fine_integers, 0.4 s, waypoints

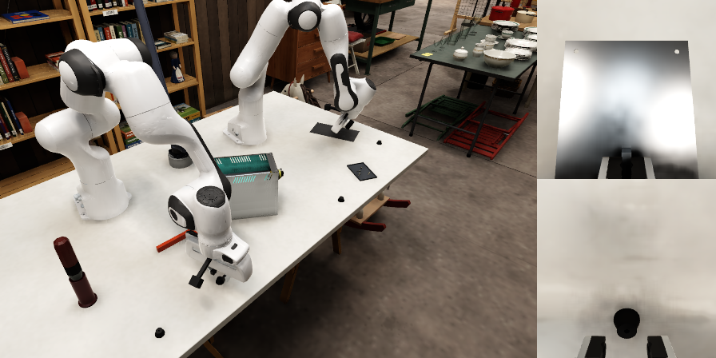R 607 -287 34, -1 0 -100, -97 -26 1, 32. L 309 689 19, -45 -15 -88, -32 95 0, 6. Camera 1175 -676 847, -57 58 -58, 72 70 0
60748,-28682,3439,24879,-19124,-103,3210,30905,68851,1945,4259,-26183,1037,643

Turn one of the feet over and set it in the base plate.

60746,-28833,2246,24875,-19135,-92,3210,30900,68850,1954,4252,-26183,1043,0
